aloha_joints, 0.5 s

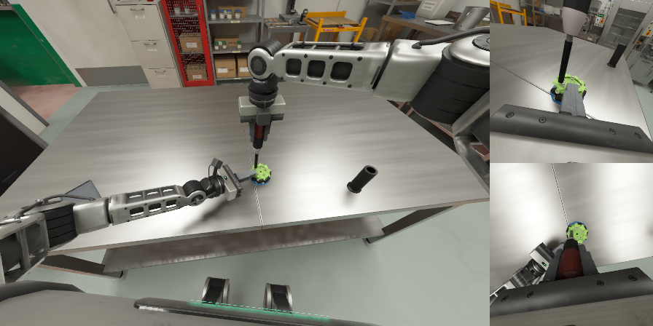R joints 95 9 -99 74 96 -83 53, 496 -1 191, 3 1 -100, 19 -98 0, 30. L joints 34 39 -77 93 -119 -9 -15, 463 12 45, 56 -80 -21, -82 -58 0, 0. Torso joints 409. Base. Head 5 50. Camera 116 7 518, 64 6 -77, 9 -100 0
[0.593, 0.677, -1.344, 1.617, -2.081, -0.152, -0.266, 0.00, 1.664, 0.163, -1.726, 1.291, 1.675, -1.441, 0.920, 0.27, 0.409, 0.000, 0.000, 0.000, 0.088, 0.874]

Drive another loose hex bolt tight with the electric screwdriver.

[0.596, 0.677, -1.346, 1.617, -2.081, -0.152, -0.264, 0.00, 1.647, 0.154, -1.734, 1.278, 1.685, -1.447, 0.910, 0.17, 0.409, 0.000, 0.000, 0.000, 0.088, 0.873]
